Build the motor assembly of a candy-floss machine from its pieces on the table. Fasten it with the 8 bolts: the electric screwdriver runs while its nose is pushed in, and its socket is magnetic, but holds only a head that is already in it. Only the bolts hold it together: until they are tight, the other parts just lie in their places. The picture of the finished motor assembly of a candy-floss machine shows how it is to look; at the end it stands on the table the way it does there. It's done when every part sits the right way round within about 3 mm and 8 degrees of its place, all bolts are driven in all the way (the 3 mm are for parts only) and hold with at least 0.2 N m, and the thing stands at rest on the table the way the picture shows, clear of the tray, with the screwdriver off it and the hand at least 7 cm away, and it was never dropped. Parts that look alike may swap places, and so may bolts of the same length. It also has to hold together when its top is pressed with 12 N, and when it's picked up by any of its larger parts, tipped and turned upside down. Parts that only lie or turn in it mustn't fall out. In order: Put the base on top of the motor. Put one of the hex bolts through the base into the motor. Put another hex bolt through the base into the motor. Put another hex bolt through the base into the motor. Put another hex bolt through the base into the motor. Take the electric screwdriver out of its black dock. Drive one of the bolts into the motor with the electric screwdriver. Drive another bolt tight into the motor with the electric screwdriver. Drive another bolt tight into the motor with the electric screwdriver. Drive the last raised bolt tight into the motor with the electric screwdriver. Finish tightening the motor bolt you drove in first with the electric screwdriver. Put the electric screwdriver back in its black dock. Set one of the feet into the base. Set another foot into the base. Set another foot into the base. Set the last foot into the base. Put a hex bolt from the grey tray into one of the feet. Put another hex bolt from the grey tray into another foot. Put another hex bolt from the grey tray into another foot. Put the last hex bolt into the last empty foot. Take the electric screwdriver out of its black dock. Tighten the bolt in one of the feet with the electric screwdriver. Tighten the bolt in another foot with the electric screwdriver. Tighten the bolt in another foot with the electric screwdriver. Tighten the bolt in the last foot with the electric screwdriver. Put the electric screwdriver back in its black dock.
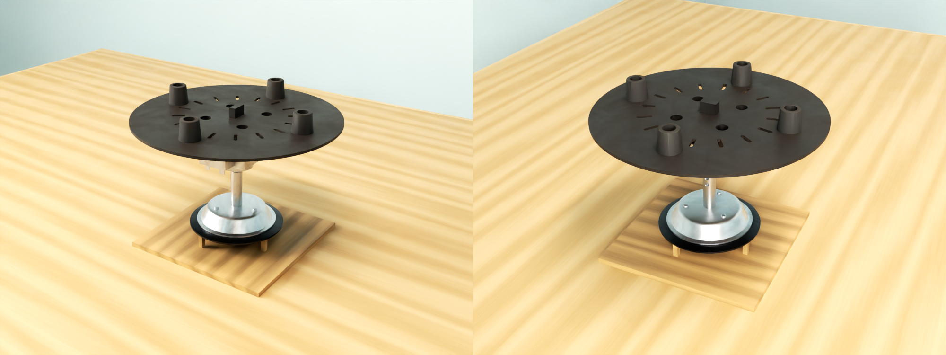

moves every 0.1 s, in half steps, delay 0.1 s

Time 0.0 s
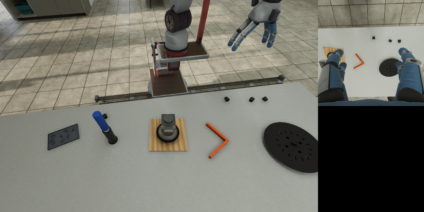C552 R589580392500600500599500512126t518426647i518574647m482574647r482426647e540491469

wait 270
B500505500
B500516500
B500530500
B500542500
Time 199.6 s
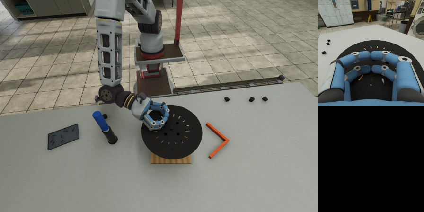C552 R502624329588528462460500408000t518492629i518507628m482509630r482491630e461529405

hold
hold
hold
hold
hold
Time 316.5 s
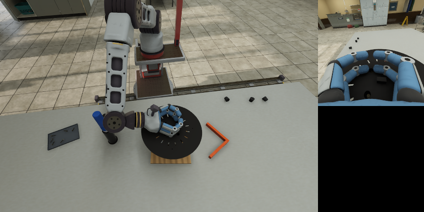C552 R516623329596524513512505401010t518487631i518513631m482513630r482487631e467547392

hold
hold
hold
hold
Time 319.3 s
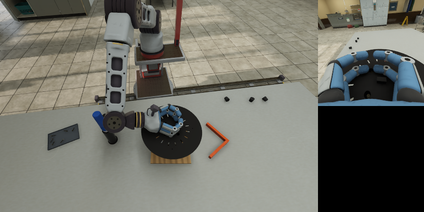C552 R516623329596524513512505401010t518487631i518513631m482513630r482487631e467547392

hold
hold
hold
hold
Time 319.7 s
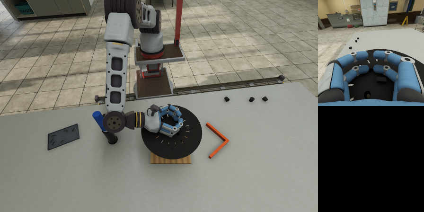C552 R516623329596524513512505401010t518487631i518513631m482513630r482487631e467547392

hold
hold
hold
hold
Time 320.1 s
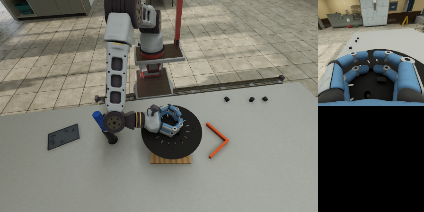C552 R516623329596524513512505401010t518487631i518513631m482513630r482487631e467547392

hold
hold
hold
hold
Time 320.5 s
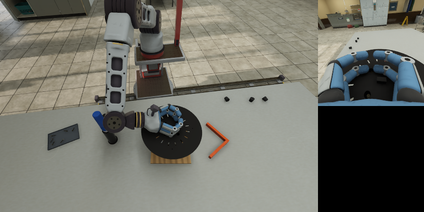C552 R516623329596524513512505401010t518487631i518513631m482513630r482487631e467547392

hold
hold
hold
hold
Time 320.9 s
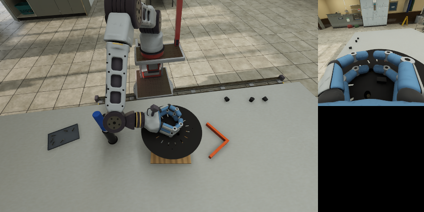C552 R516623329596524513512505401010t518487631i518513631m482513630r482487631e467547392

hold
hold
hold
hold
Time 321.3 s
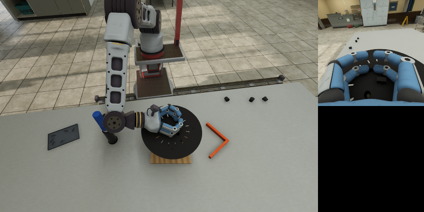C552 R516623329596524513512505401010t518487631i518513631m482513630r482487631e467547392

hold
hold
hold
hold
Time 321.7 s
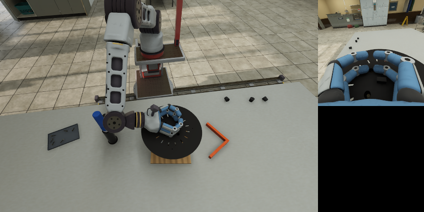C552 R516623329596524513512505401010t518487631i518513631m482513630r482487631e467547392

hold
hold
hold
hold
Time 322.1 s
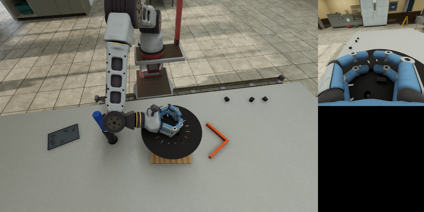C552 R516623329596524513512505401010t518487631i518513631m482513630r482487631e467547392

hold
hold
hold
hold
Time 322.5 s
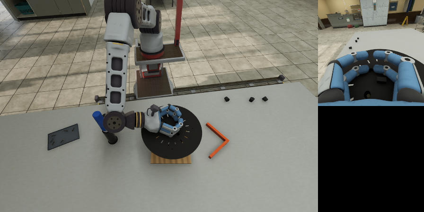C552 R516623329596524513512505401010t518487631i518513631m482513630r482487631e467547392

hold
hold
hold
hold
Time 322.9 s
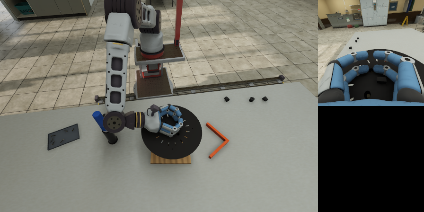C552 R516623329596524513512505401010t518487631i518513631m482513630r482487631e467547392

hold
hold
hold
hold
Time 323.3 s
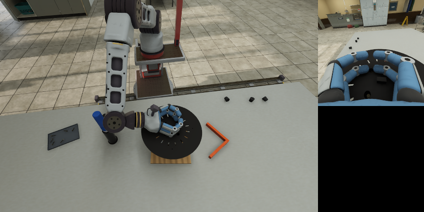C552 R516623329596524513512505401010t518487631i518513631m482513630r482487631e467547392

hold
hold
hold
hold
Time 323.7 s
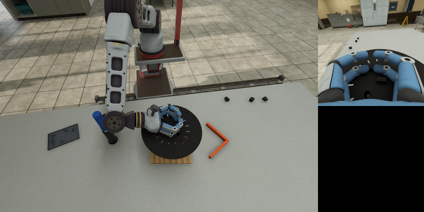C552 R516623329596524513512505401010t518487631i518513631m482513630r482487631e467547392

hold
hold
hold
hold
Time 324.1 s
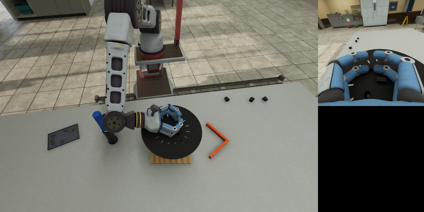C552 R516623329596524513512505401010t518487631i518513631m482513630r482487631e467547392

hold
hold
hold
hold
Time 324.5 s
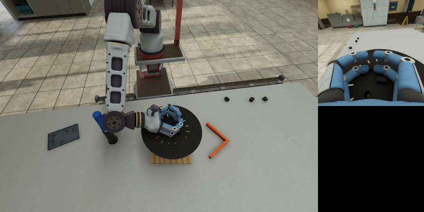C552 R516623329596524513512505401010t518487631i518513631m482513630r482487631e467547392

hold
hold
hold
hold
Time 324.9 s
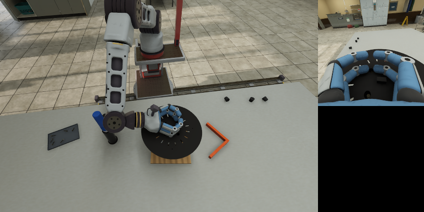C552 R516623329596524513512505401010t518487631i518513631m482513630r482487631e467547392

hold
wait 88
R500488500
R500472500
R500468509500500504500
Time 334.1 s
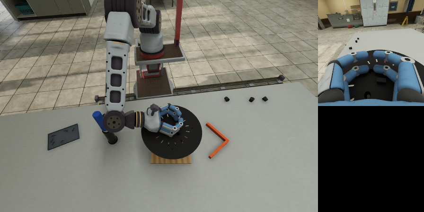C552 R516620329596524513512505401010t518487631i518513631m482513630r482487631e467546393

R496474519499502511500
R480476532499504518500
R460474542500504525500
R437472543499504527500
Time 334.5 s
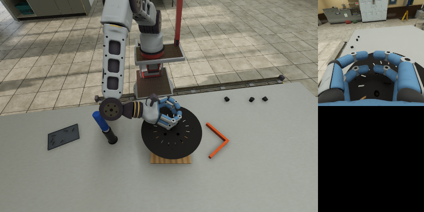C552 R511615336593536511509505401010t518487631i518513631m482513630r482487631e467533401

R417474541499504527500
R408480538500502525500
R408482533501502523500
R404486524499502522500
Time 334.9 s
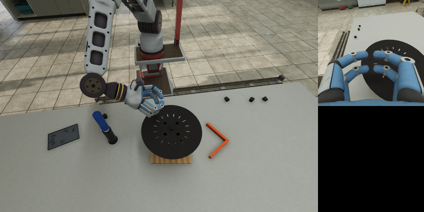C552 R492611343585552508505506400010t518487631i518513631m482513630r482487631e460522412

R399486521500502521500
R398490518501504519500
R398494518501504519500
R399498517499502518500
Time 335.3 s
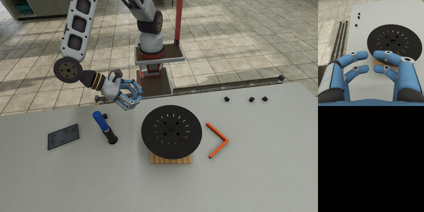C552 R470609348577564505502506400010t518487631i518513631m482513630r482487631e453518418

R400500515499502518500
R401504513502504517500
R400504510502504517500
R398508509499502518500
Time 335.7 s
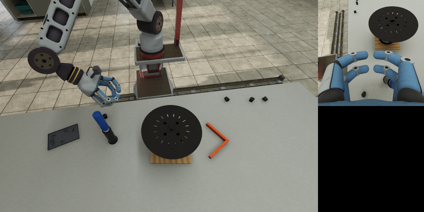C552 R447610350568573503498506400010t518487631i518513631m482513630r482487631e445519421

R398510509499502518500
R398514509500504516500
R401516509500504516500
R401522504501504519500
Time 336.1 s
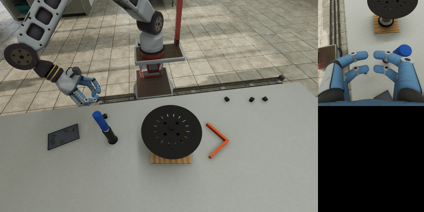C552 R425613352559581501495505400010t518487631i518513631m482513630r482487631e437523422

R402530498501504519500
R403536496501504519500
R408540497501504519500
R413548492501504519500
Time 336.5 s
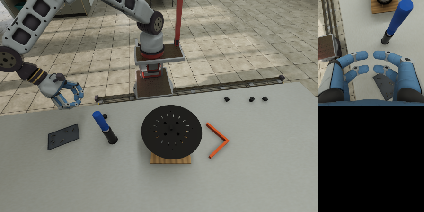C552 R403620352548588501492505400010t518487631i518513631m482513630r482487631e429531420

R418554491501504519500
R424564489500504521500
R432572487500504521500
R444582482501504519500
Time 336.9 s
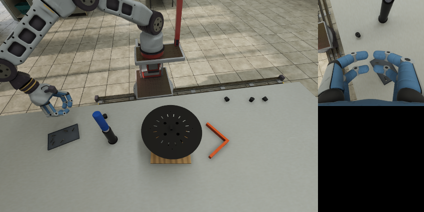C552 R386634349535594500488504401010t518487631i518513631m482513630r482487631e422542416

R453586478501504519500
R465588476499502518500
R475586479500502516500
R485574482499502513500
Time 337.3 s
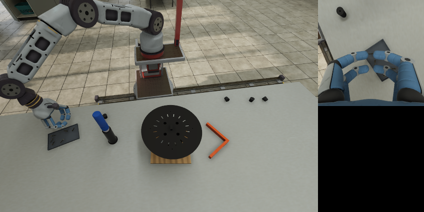C552 R377653345523597500486503401010t518487631i518513631m482513630r482487631e419555411

R493556484500502512500
R496532491
hold
hold
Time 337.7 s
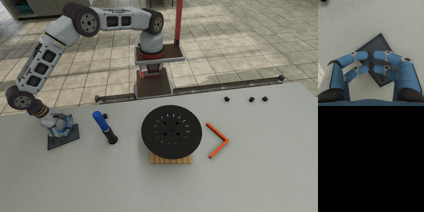C552 R376661343519598500485503401010t518487631i518513631m482513630r482487631e419559409

hold
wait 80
R500502500
R500512500500502500500
R500522500
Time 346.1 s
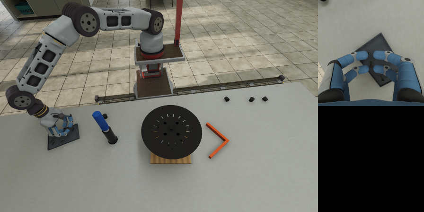C552 R376661343518598500485503401010t518487631i518513631m482513630r482487631e419560409

R499528502500502500500
R497526501
R500522500
R500516500
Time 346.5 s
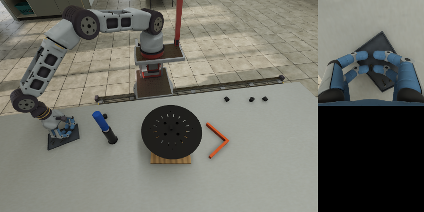C552 R376667343519598500483503401010t518487631i518513631m482513630r482487631e418563408

R500510500
hold
hold
Rm500501501
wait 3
Rm500501502
hold
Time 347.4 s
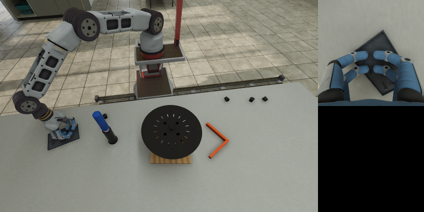C552 R376668343518598500483503401010t518487631i518513631m482513630r482487631e418563408

Rm500502502r500499501
hold
hold
hold
hold
hold
Rm500503502
hold
hold
hold
hold
hold
Rm500504502
hold
hold
hold
hold
hold
hold
hold
Rm500503503
hold
hold
hold
hold
Rr500500499
hold
hold
hold
Rr500500501
hold
hold
hold
hold
hold
hold
Rm500504502
hold
hold
hold
Rm500503502
hold
hold
hold
Rr500500499
hold
hold
hold
Rr500500501
hold
hold
hold
hold
hold
hold
hold
hold
hold
hold
hold
Rm500502503
hold
hold
hold
Rm500503502
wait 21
Rm500503501
hold
hold
hold
Rm500503502
hold
hold
hold
hold
hold
Rm500502502r500499500
hold
hold
hold
hold
hold
hold
Rm500502503
hold
hold
hold
hold
Rr500501500
hold
Rm500503502
hold
hold
hold
hold
hold
hold
hold
hold
hold
hold
hold
hold
hold
Rm500503501
hold
hold
hold
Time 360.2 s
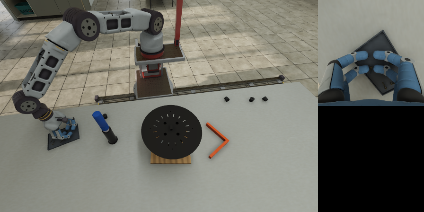C552 R376668343518598500483503401010t518487631i518513631m482513630r482487630e418563408

hold
Rm500502502r500499500
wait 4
R502500501
Rm500502503
R501500503
R501500503500496500500m500501502
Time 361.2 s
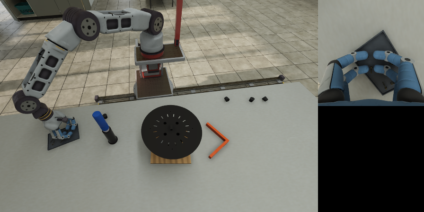C552 R376668343518598500483503401010t518487631i518513631m482514631r482487630e418563408

R501502503m500501501
R502506501
hold
Rm500500501
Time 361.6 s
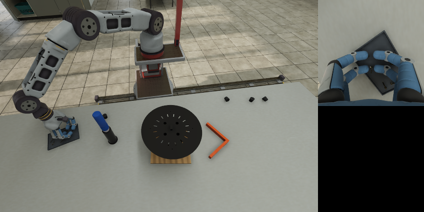C552 R376668343518598500485502401010t518487631i518513631m482513631r482487630e418563408

Rm500500501
hold
hold
hold
hold
Rm500499500
hold
hold
hold
hold
hold
hold
Rr500500501
Rm500501501
hold
hold
hold
hold
hold
hold
hold
hold
hold
hold
Rr500500499
Rr500500499
hold
Rr500500501
Rr500500501
hold
hold
hold
hold
hold
Rr500499500
hold
hold
hold
hold
hold
Rm500502501
hold
hold
hold
hold
hold
Rr500499501
hold
hold
hold
hold
hold
Rm500501502
hold
hold
hold
hold
Rm500502501
hold
Rr500500501
hold
hold
hold
hold
hold
Rr500499500
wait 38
Rm500501502
hold
hold
hold
hold
hold
Rm500502501
hold
hold
hold
Rt500501500i500498500m500500501r500501500
R500502500i500498499m500499499r500502499
Rt500503499i500496498m500496498r500504498
Ri500496498m500495498r500504498
R499500502t500502499
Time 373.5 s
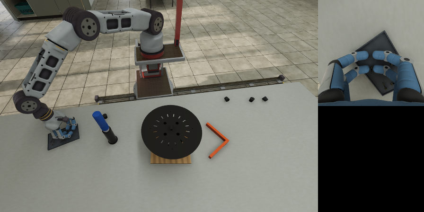C552 R376668343518598500485503401006t518489630i518510630m482511629r482489629e418563408

Rt500502499i500498499r500502499
Ri500498500m500498500r500502500
Rr500503500
Rt500501500m500497499
